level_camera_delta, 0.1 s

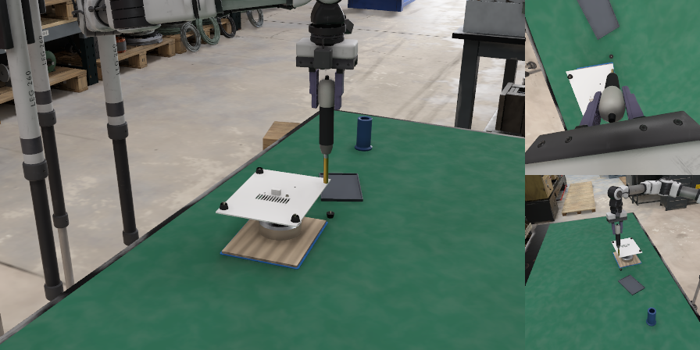R 122 398 1260, 2 100 0, 95 -2 -30, 35. Base. Camera 670, 0 40 92, 100 1 0

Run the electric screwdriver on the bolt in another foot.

R500504501501500501466 B500500500
